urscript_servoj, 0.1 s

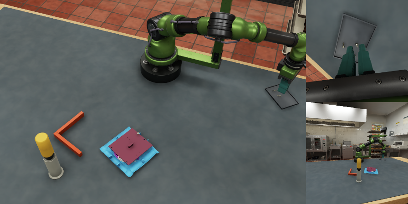R joints -54 57 61 87 -75 80 -150, -11 485 53, 0 0 -100, 95 -32 0, 12. Camera 990 333 993, -61 -23 -76, -35 94 0
servoj([-0.9442, 0.9939, 1.0608, 1.5188, -1.3093, 1.3941, -2.6108])
rq_move(222)

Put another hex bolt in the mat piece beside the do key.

servoj([-0.9514, 1.0057, 1.0527, 1.5102, -1.3137, 1.3875, -2.6093])
